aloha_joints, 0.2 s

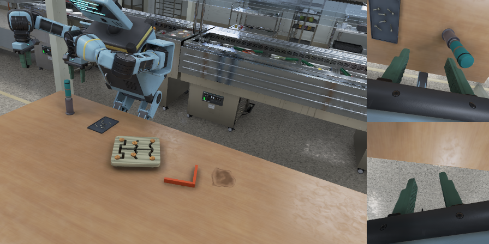R joints 154 65 -107 114 -72 96 -61, 440 -331 258, 0 0 -100, 94 34 0, 38. L joints 126 5 -78 104 99 -100 100, 379 -49 233, 0 0 -100, 0 -100 0, 60. Torso joints 366. Base. Camera 1448 986 838, -81 -32 -50, -42 90 11
[2.206, 0.090, -1.362, 1.814, 1.732, -1.754, 1.746, 0.54, 2.679, 1.128, -1.870, 1.996, -1.255, 1.684, -1.064, 0.34, 0.366, 0.000, 0.000, 0.000]

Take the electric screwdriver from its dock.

[2.204, 0.094, -1.361, 1.814, 1.733, -1.753, 1.743, 0.54, 2.679, 1.125, -1.871, 1.994, -1.255, 1.684, -1.064, 0.34, 0.366, -0.001, -0.023, 0.000]
